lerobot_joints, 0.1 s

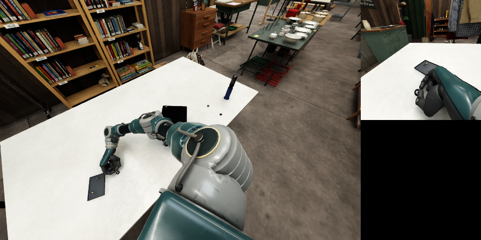R joints 51 24 -77 39 127 -77 -64, 487 -76 10, -62 26 -75, 32 94 6, 0, tips 17 37 106, 19 54 108, 6 44 69, -10 41 62, -21 40 56. Torso joints 761. Base. Head -64 52. Camera 87 -71 715, 27 -55 -79, -90 -44 0
{"j1.pos": 51.1, "j2.pos": 23.9, "j3.pos": -76.7, "j4.pos": 38.9, "j5.pos": 126.9, "j6.pos": -77.4, "j7.pos": -63.8, "grip.pos": 0, "thumb_x.pos": 17.4, "thumb_y.pos": 37.4, "thumb_z.pos": 105.9, "index_x.pos": 18.8, "index_y.pos": 53.8, "index_z.pos": 108.1, "middle_x.pos": 6.4, "middle_y.pos": 43.8, "middle_z.pos": 68.9, "ring_x.pos": -9.9, "ring_y.pos": 40.8, "ring_z.pos": 61.7, "little_x.pos": -21.1, "little_y.pos": 40.1, "little_z.pos": 55.7, "t1.pos": 760.9, "forward.pos": 0.0, "left.pos": 0.0, "turn_left.pos": 0.0, "pan.pos": -63.8, "tilt.pos": 52.1}

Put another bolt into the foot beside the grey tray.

{"j1.pos": 51.2, "j2.pos": 23.3, "j3.pos": -76.6, "j4.pos": 37.7, "j5.pos": 127.0, "j6.pos": -77.9, "j7.pos": -64.3, "grip.pos": 0, "thumb_x.pos": 17.7, "thumb_y.pos": 38.5, "thumb_z.pos": 105.6, "index_x.pos": 18.8, "index_y.pos": 52.5, "index_z.pos": 107.3, "middle_x.pos": 6.3, "middle_y.pos": 44.0, "middle_z.pos": 68.7, "ring_x.pos": -10.0, "ring_y.pos": 40.8, "ring_z.pos": 61.9, "little_x.pos": -21.5, "little_y.pos": 40.1, "little_z.pos": 54.8, "t1.pos": 760.9, "forward.pos": 0.1, "left.pos": 0.0, "turn_left.pos": 0.0, "pan.pos": -63.8, "tilt.pos": 52.1}
